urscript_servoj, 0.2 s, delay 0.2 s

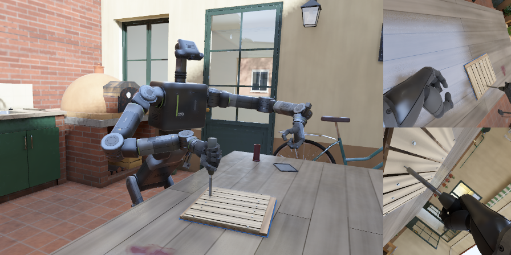R joints 35 45 -52 119 -22 -63 -19, 554 -245 925, 75 -65 -10, 63 76 -14, 0, tips 36 64 102, 20 36 69, 5 35 70, -9 31 65, -22 30 62. L joints 82 60 -81 79 124 -66 51, 523 248 951, -32 -86 -38, -72 -4 69, 4, tips 17 -33 107, 18 -61 108, 6 -43 74, -10 -40 66, -21 -39 60. Torso joints 263. Base. Camera 1284 -922 1198, -77 62 -14, 62 78 3
servoj([0.6097, 0.7783, -0.9046, 2.0749, -0.3894, -1.1020, -0.3256]) # right
rq_move(255) # right
set_thumb([0.036, 0.064, 0.102]) # right
set_index([0.020, 0.036, 0.069]) # right
set_middle([0.005, 0.035, 0.070]) # right
set_ring([-0.009, 0.031, 0.065]) # right
set_little([-0.022, 0.030, 0.062]) # right
servoj([1.4284, 1.0451, -1.4193, 1.3743, 2.1599, -1.1450, 0.8952]) # left
rq_move(245) # left
set_thumb([0.017, -0.033, 0.107]) # left
set_index([0.018, -0.061, 0.108]) # left
set_middle([0.006, -0.043, 0.074]) # left
set_ring([-0.010, -0.040, 0.066]) # left
set_little([-0.021, -0.039, 0.060]) # left
set_torso([0.263])
set_base([0.000, 0.000, 0.0000])

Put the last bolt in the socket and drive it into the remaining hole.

servoj([0.5970, 0.7748, -0.9058, 2.0633, -0.4015, -1.0905, -0.3109]) # right
set_thumb([0.035, 0.065, 0.101]) # right
set_index([0.022, 0.046, 0.056]) # right
set_middle([0.005, 0.043, 0.057]) # right
set_ring([-0.011, 0.043, 0.054]) # right
set_little([-0.022, 0.041, 0.047]) # right
servoj([1.4282, 1.0446, -1.4194, 1.3733, 2.1600, -1.1452, 0.8946]) # left
